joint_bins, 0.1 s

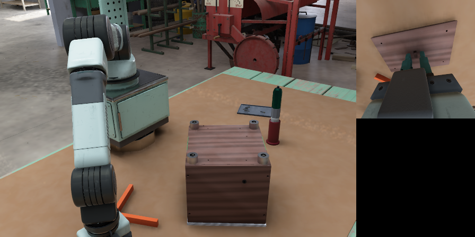R joints 45 69 3 68 -4 43 -31, 441 -440 38, 0 0 -100, -17 -99 0, 24. Camera 890 -694 634, -61 66 -45, 75 66 -4

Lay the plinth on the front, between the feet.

128 129 128 127 128 128 128 64
